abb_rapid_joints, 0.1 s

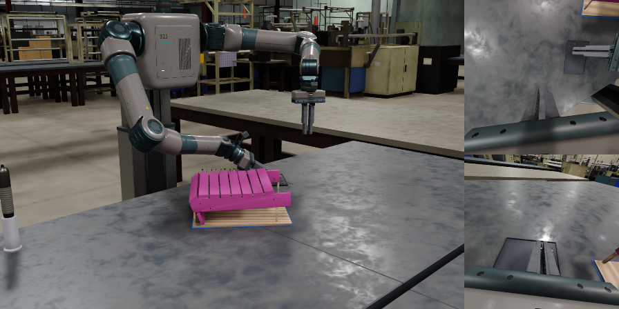R joints 44 12 -101 96 -18 -47 -103, 513 193 23, 59 64 -50, 74 -68 0, 6. L joints 82 65 -99 116 80 -76 23, 505 379 180, 0 0 -100, -48 -88 0, 12. Torso joints 804. Base. Camera 1766 -1172 582, -72 65 -24, 67 74 -1
T_ROB_R: MoveAbsJ [43.5,12.1,-100.9,96.2,-18.3,-46.7,-102.9], vmax, fine, tool0;
T_ROB_R: g_MoveTo 6.0;
T_ROB_L: MoveAbsJ [81.9,65.3,-99.3,115.9,79.5,-76.4,23.5], vmax, fine, tool0;
T_ROB_L: g_MoveTo 12.1;
Set_torso [804.3];
Set_base [0.0,0.0,0.0];

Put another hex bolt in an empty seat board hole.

T_ROB_R: MoveAbsJ [46.8,13.0,-101.0,101.4,-13.1,-50.3,-104.8], vmax, fine, tool0;
T_ROB_R: g_MoveTo 0.1;
Set_base [0.0,-0.1,0.0];
